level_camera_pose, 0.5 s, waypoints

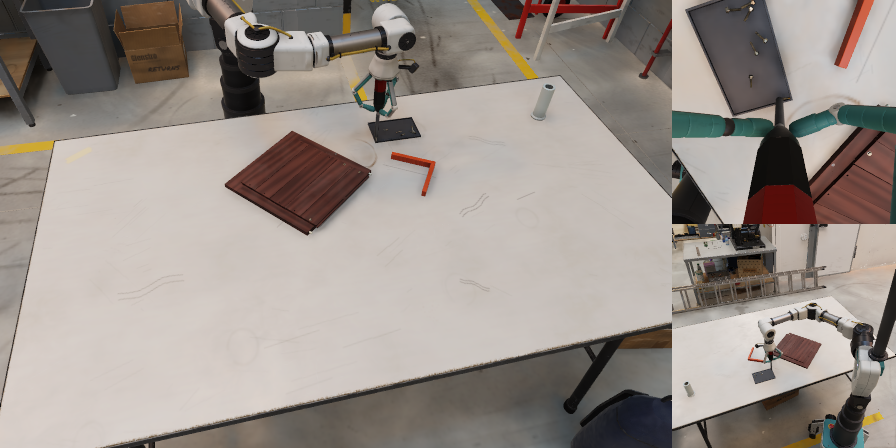R 134 936 1234, -4 100 -3, -56 -5 -83, 18, tips 0 -17 167, 11 5 166, -13 9 167. Base. Camera 1783, 1 76 66, 100 -1 0
R533734559496600497444495417018t500500500i500500500m500500500 B500500500

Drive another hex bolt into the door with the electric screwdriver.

R533732568496592461426471439003t500515491i498497498m512484488
